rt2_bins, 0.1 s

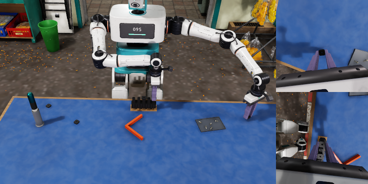R 368 110 92, 0 0 -100, 100 3 0, 28. L 441 658 35, 0 1 -100, 57 -82 -1, 27. Base. Camera 1529 54 1082, -77 -2 -64, -4 100 1

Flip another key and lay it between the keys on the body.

0 128 128 128 128 128 128 180 128 128 128 128 128 128 255 128 128 128
